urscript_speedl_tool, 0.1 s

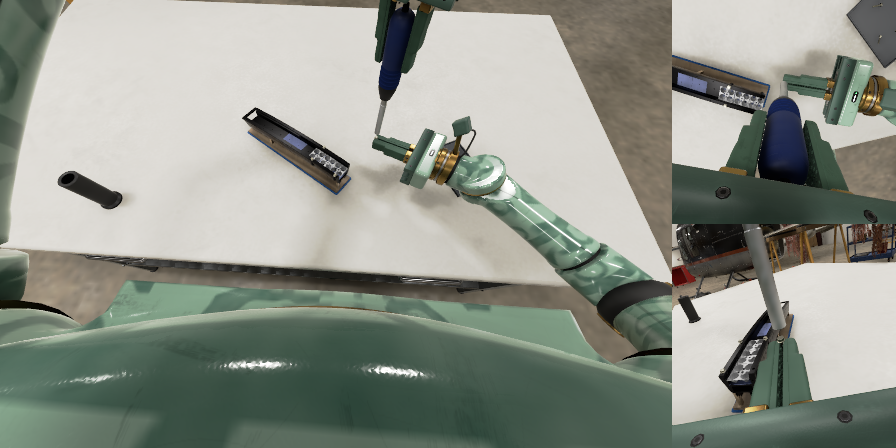R 92 380 331, -87 7 48, 48 0 87, 2. L 84 210 338, 0 100 0, 83 0 -56, 32. Base. Camera 489, 0 93 36, 100 0 0

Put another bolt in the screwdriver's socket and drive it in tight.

speedl(in_tool([0.004, -0.003, -0.003, 0.00, 0.00, 0.00]), a=5) # right
rq_move(255) # right
speedl(in_tool([-0.002, 0.004, 0.019, 0.00, 0.00, 0.00]), a=5) # left
rq_move(254) # left
set_base([0.000, 0.000, 0.00])
